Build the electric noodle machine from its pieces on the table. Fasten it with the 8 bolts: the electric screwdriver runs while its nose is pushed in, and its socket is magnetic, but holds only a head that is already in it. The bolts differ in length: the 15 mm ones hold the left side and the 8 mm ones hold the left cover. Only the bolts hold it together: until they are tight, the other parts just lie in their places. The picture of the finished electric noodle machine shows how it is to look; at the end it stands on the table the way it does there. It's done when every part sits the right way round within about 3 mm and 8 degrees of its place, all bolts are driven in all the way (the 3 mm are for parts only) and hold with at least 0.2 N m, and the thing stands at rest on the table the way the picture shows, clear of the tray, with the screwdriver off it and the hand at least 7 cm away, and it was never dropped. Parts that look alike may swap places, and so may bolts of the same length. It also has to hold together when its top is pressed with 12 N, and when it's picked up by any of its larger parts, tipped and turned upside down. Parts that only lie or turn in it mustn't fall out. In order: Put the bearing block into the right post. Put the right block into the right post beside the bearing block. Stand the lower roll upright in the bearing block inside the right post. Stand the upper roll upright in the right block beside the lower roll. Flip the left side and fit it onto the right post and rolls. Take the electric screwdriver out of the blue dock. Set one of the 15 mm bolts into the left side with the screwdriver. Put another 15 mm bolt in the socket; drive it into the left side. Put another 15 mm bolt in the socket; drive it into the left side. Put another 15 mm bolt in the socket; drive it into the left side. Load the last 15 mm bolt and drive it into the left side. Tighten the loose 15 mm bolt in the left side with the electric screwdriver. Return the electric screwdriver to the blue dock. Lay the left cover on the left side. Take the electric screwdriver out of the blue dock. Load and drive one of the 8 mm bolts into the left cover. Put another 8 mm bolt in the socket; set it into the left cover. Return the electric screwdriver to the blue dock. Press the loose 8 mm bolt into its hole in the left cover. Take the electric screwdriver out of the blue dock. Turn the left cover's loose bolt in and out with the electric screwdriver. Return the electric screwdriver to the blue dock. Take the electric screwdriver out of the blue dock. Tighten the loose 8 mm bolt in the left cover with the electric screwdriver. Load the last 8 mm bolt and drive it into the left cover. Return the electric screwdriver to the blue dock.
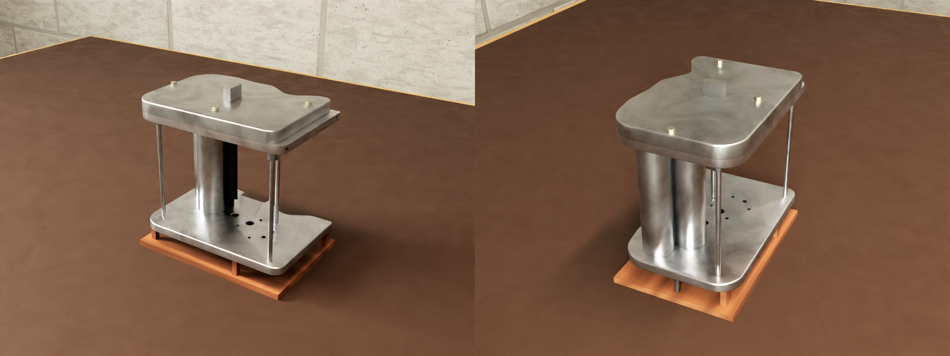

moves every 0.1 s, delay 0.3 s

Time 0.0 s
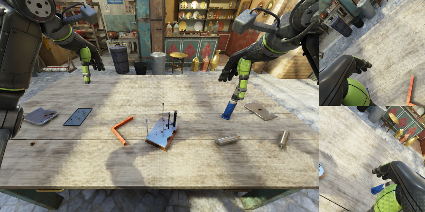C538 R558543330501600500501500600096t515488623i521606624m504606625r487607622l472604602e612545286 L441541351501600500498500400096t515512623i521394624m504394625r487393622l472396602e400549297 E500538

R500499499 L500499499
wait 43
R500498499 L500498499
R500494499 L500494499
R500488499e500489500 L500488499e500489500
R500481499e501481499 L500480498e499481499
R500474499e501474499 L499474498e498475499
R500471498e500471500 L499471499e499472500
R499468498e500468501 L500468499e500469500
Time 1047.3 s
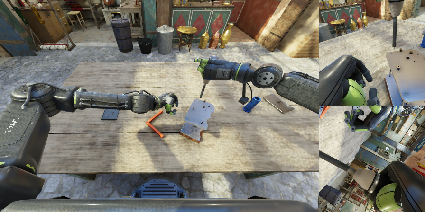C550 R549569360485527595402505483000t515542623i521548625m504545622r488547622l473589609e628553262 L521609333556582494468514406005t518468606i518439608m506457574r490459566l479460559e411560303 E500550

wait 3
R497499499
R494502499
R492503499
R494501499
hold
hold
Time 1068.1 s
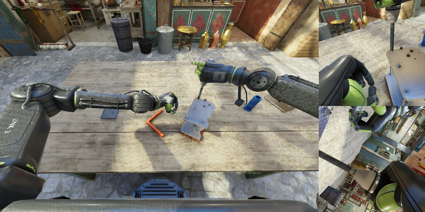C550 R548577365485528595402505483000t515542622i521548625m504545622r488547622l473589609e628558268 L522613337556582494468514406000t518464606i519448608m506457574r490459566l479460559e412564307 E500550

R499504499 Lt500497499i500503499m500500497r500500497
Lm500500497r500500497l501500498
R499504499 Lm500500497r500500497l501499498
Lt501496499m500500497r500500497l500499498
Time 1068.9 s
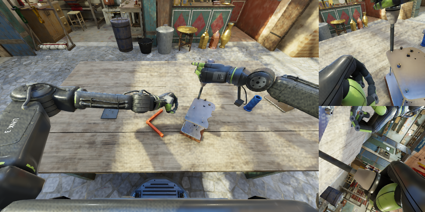C550 R548578365485528595402505483000t514542622i521548625m504545622r488547622l473589609e628558268 L522613337556582494468514406000t518461605i519450607m506457567r490459559l479459554e412564307 E500550

R500504498 Lt500496498i500504498r500499499
Lm500499499l500499499
R499505499 Lm500499499r499499499
R499505499 Lr499499499
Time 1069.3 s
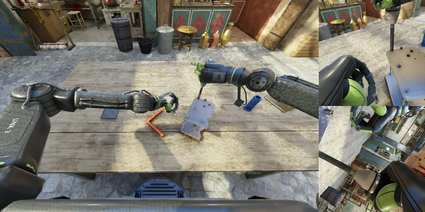C550 R548578365485528595402505483000t514542622i521548625m504545622r488547622l473589609e628558268 L522613337556582494468514406000t518461606i520450607m506456563r490459557l479459551e412564307 E500550

hold
hold
hold
hold
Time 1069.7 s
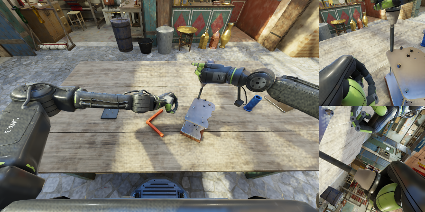C550 R548578365485528595402505483000t514542622i521548625m504545622r488547622l473589609e628559268 L522613337556582494468515406000t517461606i519450607m506455562r490457556l478458551e412564307 E500550

hold
R500504498
L497500500500499500500i501502498m500500501r500500501l500501501
L494501500500497500500t501500500i500497500m500502504r500501504l501502502
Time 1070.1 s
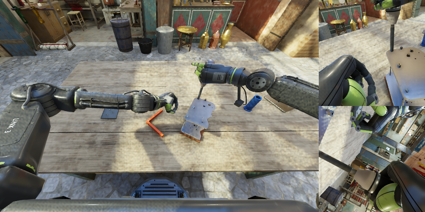C550 R548578365485528595402505483000t514542622i521548625m504545622r488547622l473589609e628559268 L522613337556582494468514406000t517461606i519450607m506455562r490457556l478458551e412564307 E500550

L488502501499494501500t500505501i499491500m500502509r500502508l501501505
L482503502499490502500t500507502i498490501m500499508r500501506l501502505
L476504502499486503500t500506501m500500506
L472506502498484504500m500500502r500500502l500500502e491503494
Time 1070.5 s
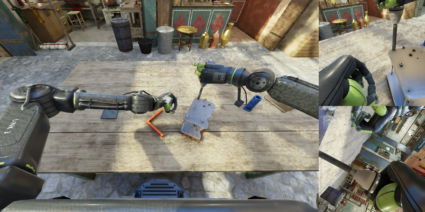C550 R548578365485528595402505483000t514542622i521548625m504545622r488547622l473589609e628559268 L520613338556582495471514405000t518461606i520448607m506456565r490458558l478459552e412565307 E500550

Rt509523490 L470507503498482504500m500500502r500500502l500500502
R499504499500500499500 L469509503498482504500m500500502
R499505498499500499500 L469510503498482504500r500500502l500500502e494504496
R499504498498500499500e500499500 L469507506498481504500r500501501
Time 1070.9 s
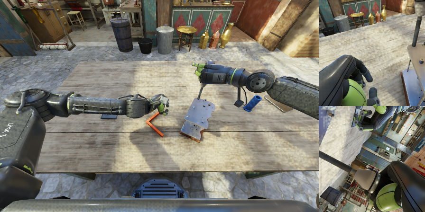C550 R548579365485528595402505483000t514542622i521548625m504545622r488547622l473589609e628559268 L510616339552585505491511401004t518467607i518439608m506456572r490459564l479460557e408567304 E500550

R500505497498500499500 L470507506498482504500l500500501
R500505498498500499500 L470509506498482505500
R500506497 L469513504498482505500
R500504496498500500500 L469508505498482504500
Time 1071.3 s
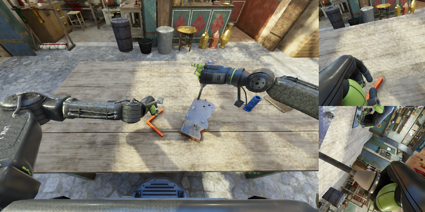C550 R548579365486530594402505483000t515542623i521548625m504545622r488547622l473589609e628559268 L496620342545588515518508402005t518468607i518439608m506456574r490459566l478460559e405569302 E500550

R500505496497500500500 L468507505498481504500
R500505496497500499500 L469507504498481504500
R500505496497500499500 L470508503497482503500e498502500
R500505496496500499500e500499500 L469508503496482502500
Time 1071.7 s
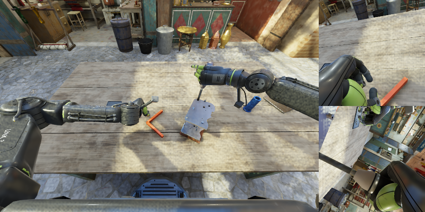C550 R547577360486532594402505483000t514542623i521548625m504545622r488547622l473589609e627555264 L480622341533591524546507412005t518468607i518439608m506456574r490460566l478461559e402568296 E500550

Rt509524489 L469508504496482502500e496502498
Re500497500 L470507506496482502500
L469510505495482501500e497507497
Re500496500 L469504506496482501500
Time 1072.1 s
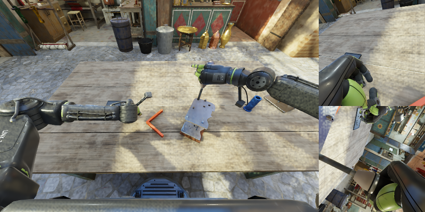C550 R548580364486534593402505483000t514542623i521548625m504545622r488547622l473589609e628559268 L469628347524593527566505425005t518468607i518439608m506456574r490460566l478461559e401572299 E500550

R499506495 L468510503495482501500
L469506506497481501500
L468511505496481501500
R501504497 L469508506496482501500
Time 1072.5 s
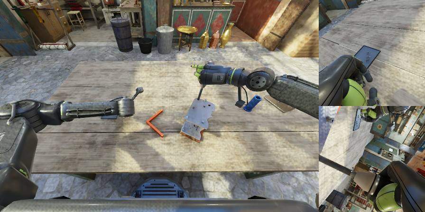C550 R548580364485534593402505483000t514541623i521547624m504545622r488547622l472589609e628559268 L455632349515595526583501444005t518468607i518439608m506456574r490460566l478461559e400573297 E500550

L469508507495482501500
R501505497 L469508507495482501500
R501505497 L471508506496483501500
L474507504497485501500
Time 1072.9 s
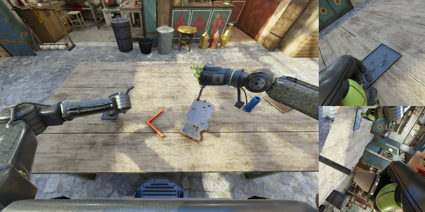C550 R547577360486534593402505483000t515541623i521547624m504545621r488547622l472589609e627555264 L441633348508597523595500469005t518468607i518439608m506456574r490460566l478461559e398571292 E500550

L480506502498488501500
L487503501498492501500
R501503498500500500500 L493501501499496500500
R501501499502500500500 L497499500500498500500
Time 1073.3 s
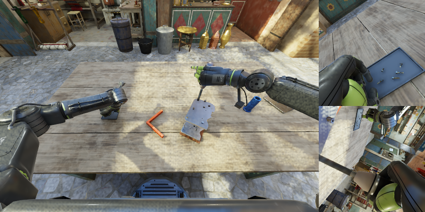C550 R547577360486534593402505483000t515541623i521547624m504545621r488547622l472589609e627555264 L428637350502598518600500493005t518468607i518439608m506456574r490460566l478461559e398573291 E500550

R500499500503500500500
R499497500504500500500
R499497500
R500499500502500500500
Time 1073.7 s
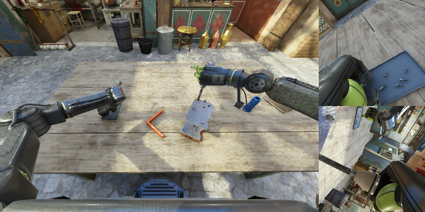C550 R547577360486532594402505483000t515541623i521547624m504545621r488547622l472589609e627555264 L425638351500599517600500499005t518468607i518439608m506456574r490460566l478461559e398574291 E500550

hold
hold
hold
hold
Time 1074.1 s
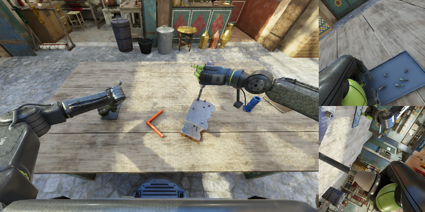C550 R547576360486529595402505483000t515541623i521547624m504545621r488547622l473589609e627555264 L425638351500599517600500499005t518468607i518439608m506456574r490460566l478461559e398574291 E500550

hold
hold
hold
hold
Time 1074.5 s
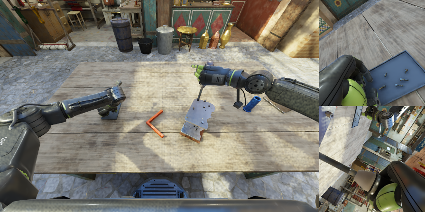C550 R547576360486529595402505483000t515541623i521547624m504545621r488547622l473589609e627555264 L426638351500599517600500499005t518468607i518439608m506456574r490460566l478461559e398574291 E500550

hold
hold
hold
hold
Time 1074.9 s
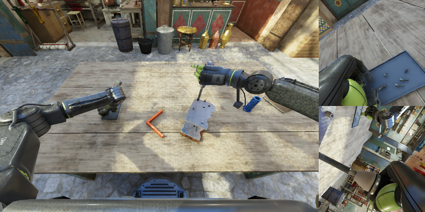C550 R547576360486529595402505483000t515541623i521547624m504545621r488547622l473589609e627555264 L426638351500599517600500499005t518468607i518439608m506456574r490460566l478461559e398574291 E500550

hold
hold
hold
hold
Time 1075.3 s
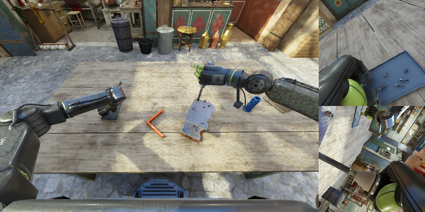C550 R547576360486529595402505483000t515541623i521547624m504545621r488547622l473589609e627555264 L426638351500599517600500499005t518468607i518439608m506456574r490460566l478461559e398574291 E500550

hold
hold
hold
hold
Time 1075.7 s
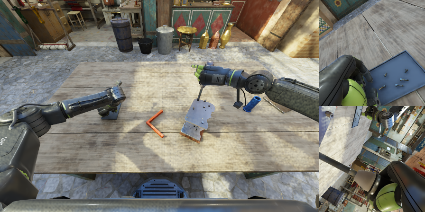C550 R547576360486529595402505483000t515541623i521547624m504545621r488547622l473589609e627555264 L426638351500599517600500499005t518468607i518439608m506456574r490460566l478461559e398574291 E500550

hold
hold
hold
hold
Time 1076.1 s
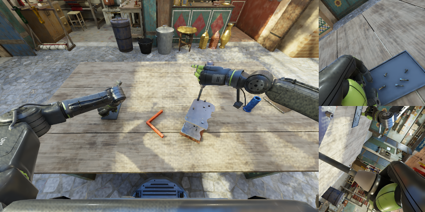C550 R547576360486529595402505483000t515541623i521547624m504545621r488547622l473589609e627555264 L426638351500599517600500499005t518468607i518439608m506456574r490460566l478461559e398574291 E500550

hold
hold
hold
hold
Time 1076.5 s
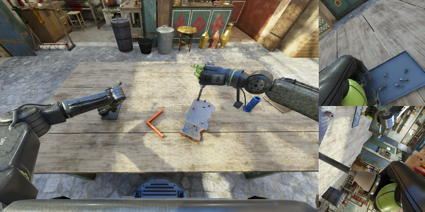C550 R547576360486529595402505483000t515541623i521547624m504545621r488547622l473589609e627555264 L426638351500599517600500499005t518468607i518439608m506456574r490460566l478461559e398574291 E500550

hold
hold
hold
hold
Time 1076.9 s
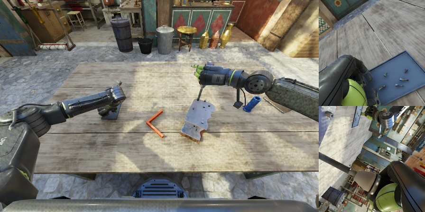C550 R547576360486529595402505483000t515541623i521547624m504545621r488547622l473589609e627555264 L426638351500599517600500499005t518468607i518439608m506456574r490460566l478461559e398574291 E500550

hold
hold
hold
hold
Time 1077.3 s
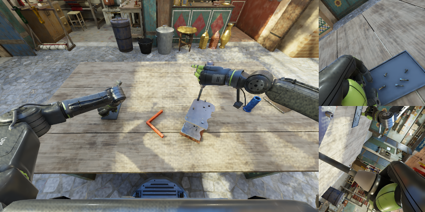C550 R547576360486529595402505484000t515541623i521547624m504545621r488547622l473589609e627555264 L426638351500599517600500499005t518468607i518439608m506456574r490460566l478461559e398574291 E500550

hold
hold
hold
hold
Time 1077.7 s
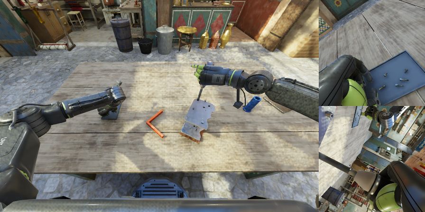C550 R547576360486529595402505484000t515541623i521547624m504545621r488547622l473589609e627555264 L426638351500599517600500499005t518468607i518439608m506456574r490460566l478461559e398574291 E500550

hold
hold
hold
hold
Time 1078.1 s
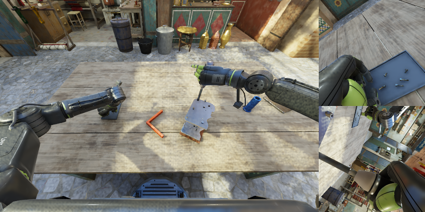C550 R547576360486529595402505484000t515541623i521547624m504545621r488547622l473589609e627555264 L426638351500599517600500499005t518468607i518439608m506456574r490460566l478461559e398574291 E500550

hold
hold
hold
hold
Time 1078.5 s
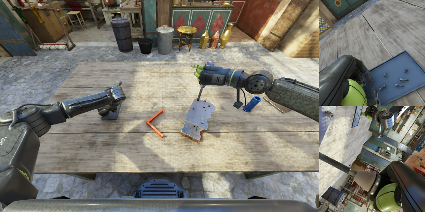C550 R547576360486529595402505484000t515541623i521547624m504545621r488547622l473589609e627555264 L426638351500599517600500499005t518468607i518439608m506456574r490460566l478461559e398574291 E500550

hold
hold
hold
hold
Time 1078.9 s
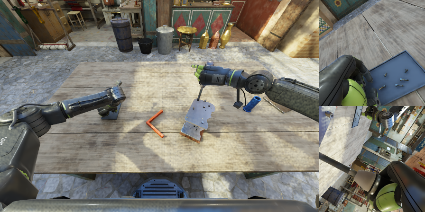C550 R547576360486529595401505484000t515541623i521547624m504545621r488547622l473589609e627555264 L426638351500599517600500499005t518468607i518439608m506456574r490460566l478461559e398574291 E500550

hold
hold
hold
hold
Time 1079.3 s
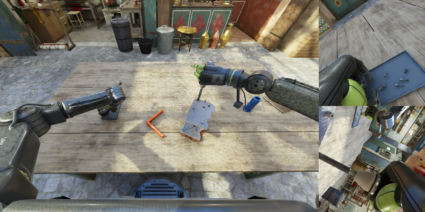C550 R547576360486529595401505484000t515541623i521547624m504545621r488547622l473589609e627555264 L426638351500599517600500499005t518468607i518439608m506456574r490460566l478461559e398574291 E500550

hold
hold
hold
hold
